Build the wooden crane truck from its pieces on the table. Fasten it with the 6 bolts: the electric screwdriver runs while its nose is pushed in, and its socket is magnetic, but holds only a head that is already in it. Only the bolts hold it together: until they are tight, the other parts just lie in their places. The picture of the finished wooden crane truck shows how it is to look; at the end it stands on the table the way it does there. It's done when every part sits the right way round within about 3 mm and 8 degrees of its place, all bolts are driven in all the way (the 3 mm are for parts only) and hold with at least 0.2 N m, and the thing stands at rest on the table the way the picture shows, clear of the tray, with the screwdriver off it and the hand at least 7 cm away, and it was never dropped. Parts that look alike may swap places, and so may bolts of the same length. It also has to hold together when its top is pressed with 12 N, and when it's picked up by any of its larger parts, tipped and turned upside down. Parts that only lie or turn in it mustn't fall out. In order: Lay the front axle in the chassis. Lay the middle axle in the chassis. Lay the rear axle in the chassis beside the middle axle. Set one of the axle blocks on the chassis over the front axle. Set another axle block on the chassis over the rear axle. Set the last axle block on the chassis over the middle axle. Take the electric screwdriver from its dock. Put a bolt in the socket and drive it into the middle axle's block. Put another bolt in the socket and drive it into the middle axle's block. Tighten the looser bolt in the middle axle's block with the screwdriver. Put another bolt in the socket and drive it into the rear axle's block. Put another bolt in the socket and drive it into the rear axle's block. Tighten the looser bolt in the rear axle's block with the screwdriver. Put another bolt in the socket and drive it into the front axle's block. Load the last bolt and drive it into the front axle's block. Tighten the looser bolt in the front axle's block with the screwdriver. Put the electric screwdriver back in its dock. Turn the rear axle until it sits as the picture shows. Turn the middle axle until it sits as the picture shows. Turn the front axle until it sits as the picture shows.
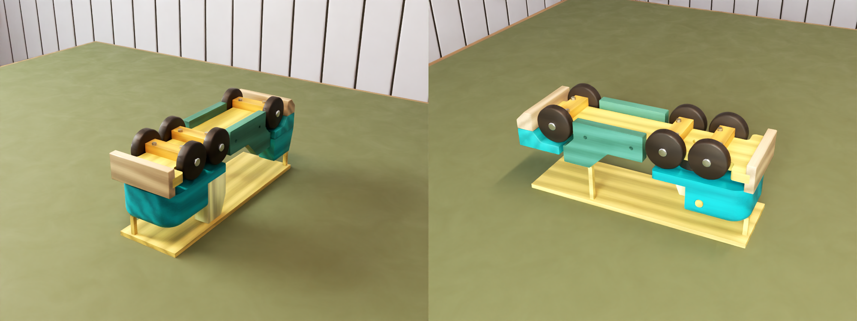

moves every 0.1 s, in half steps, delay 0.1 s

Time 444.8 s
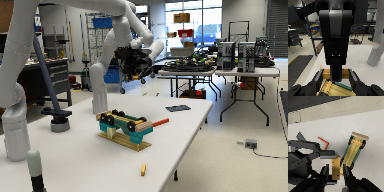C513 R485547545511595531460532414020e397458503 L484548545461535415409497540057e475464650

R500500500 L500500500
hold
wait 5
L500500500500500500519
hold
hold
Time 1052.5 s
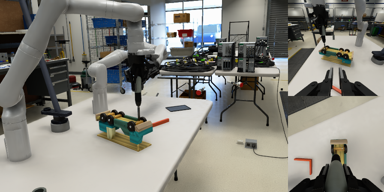C513 R491560532497600500427498432034e414466518 L498562614462539416408498540014e479520744

hold
hold
hold
Re501502508
hold
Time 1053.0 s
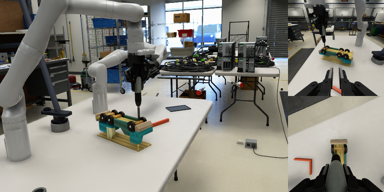C513 R491560532496600500427498432034e414466519 L498562614462540416408498540014e479520744

hold
hold
hold
hold
hold
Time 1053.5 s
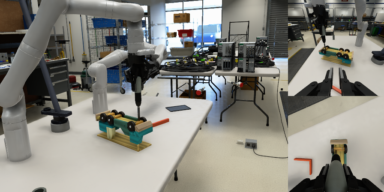C513 R491560532496600500427498432034e414466519 L498562614462539416408498540014e479520744

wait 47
R500510500
R500506500
R500500500
R500496500
R500492500
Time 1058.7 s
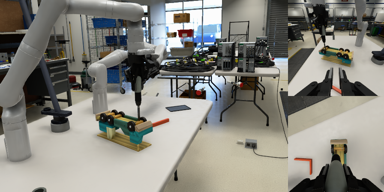C513 R491559532496600500427498432034e414466519 L498562614462539416408498540014e479520744

R500490500
R500484500
R500478500
R500482500
hold
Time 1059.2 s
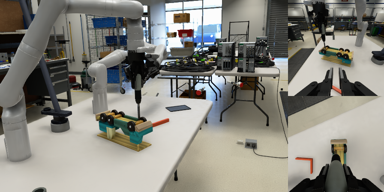C513 R491556532497600500427498432034e413466519 L498562614462539416408498540014e479520744

R500496500
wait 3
R499498498
R492498484
R485496467
R482494460
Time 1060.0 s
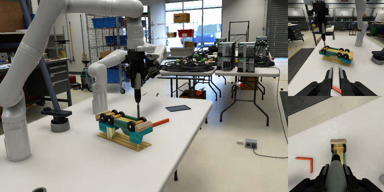C513 R490556530496600500427497432034e411465517 L498562614462539416408498540014e479520744

R484496465
R489496480
hold
hold
hold
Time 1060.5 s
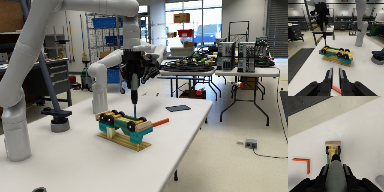C513 R487555524497600500427498432034e409463515 L498562614462539416408498540014e479520744

hold
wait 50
R501500497
R501504497
hold
R499502498
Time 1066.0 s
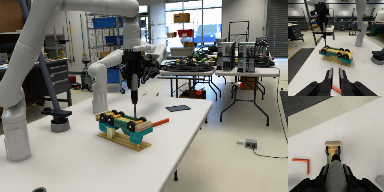C513 R487556524496600500427498432034e409463515 L498562614462539416408498540014e479520744

hold
hold
hold
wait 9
R501502502
hold
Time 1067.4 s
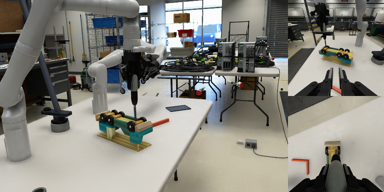C513 R487556524497600500427498432034e409463515 L498562614462539416408498540014e479520744

hold
hold
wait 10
R500502500
R500506500
R500510500
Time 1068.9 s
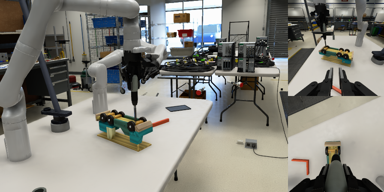C513 R487557524496600500427498432034e409463515 L498562614462539416408498540014e479520744

R500510500
R500510500
R500512500
R500512500
R498512501
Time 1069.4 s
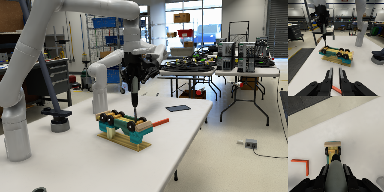C513 R487558524497600500427498432034e410464515 L498562614462539416408498540014e479520744

hold
hold
R502510499
R501510497
hold
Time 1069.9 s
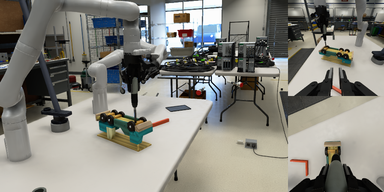C513 R487559524496600500427497432034e410464515 L498562614462539416408498540014e479520744

R500510500
R500510500
hold
R500512500
hold
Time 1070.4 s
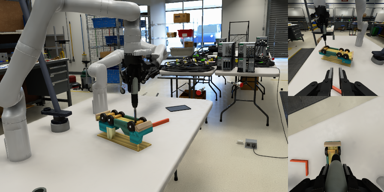C513 R487559524496600500427498432034e410464515 L498562614462540416408498540014e479520744

R500512500
hold
hold
R500512500
hold
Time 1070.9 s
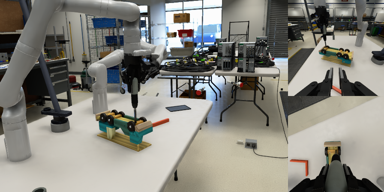C513 R487560524496600500427498432034e410464515 L498562614462539416408498540014e479520744

hold
hold
hold
hold
R500512500
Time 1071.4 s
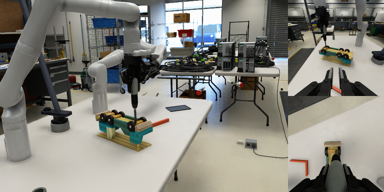C513 R487560524496600500427498432034e410464515 L498562614462539416408498540014e479520744

hold
hold
hold
hold
hold
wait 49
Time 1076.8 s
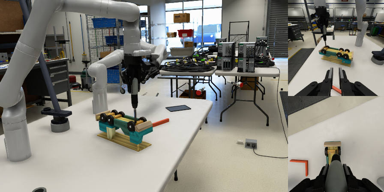C513 R487560524496600500427498432034e410464515 L498562614462539416408498540014e479520744

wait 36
R500506500
R500500500
R500496500
R500494500
R500490500
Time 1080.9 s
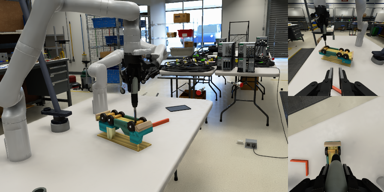C513 R487559524496600500427497432034e410464515 L498562614462539416408498540014e479520744

R500484500
R500478500
R500482500
R500488500
R500486500
